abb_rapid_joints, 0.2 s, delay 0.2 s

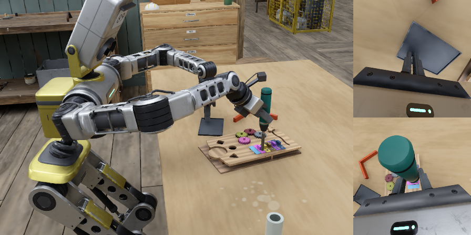R joints 108 27 -102 84 -97 48 -146, 623 -45 163, 62 36 -70, 50 -87 0, 33. L joints 89 54 -89 106 -90 90 64, 434 233 23, 0 0 -100, 21 -98 0, 6. Torso joints 240. Base. Camera 447 -1137 691, -9 90 -43, 100 8 -4
T_ROB_R: MoveAbsJ [108.1,27.4,-102.4,83.7,-97.0,47.7,-146.2], vmax, fine, tool0;
T_ROB_R: g_MoveTo 32.9;
T_ROB_L: MoveAbsJ [88.9,53.8,-89.0,105.9,-90.2,90.5,64.0], vmax, fine, tool0;
T_ROB_L: g_MoveTo 6.0;
Set_torso [239.6];
Set_base [0.0,0.0,0.0];

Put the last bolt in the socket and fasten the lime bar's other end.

T_ROB_R: MoveAbsJ [107.7,27.4,-102.6,83.5,-97.0,47.5,-146.4], vmax, fine, tool0;
T_ROB_R: g_MoveTo 1.4;
T_ROB_L: MoveAbsJ [88.3,53.3,-89.2,104.7,-90.7,89.8,63.2], vmax, fine, tool0;
T_ROB_L: g_MoveTo 0.0;
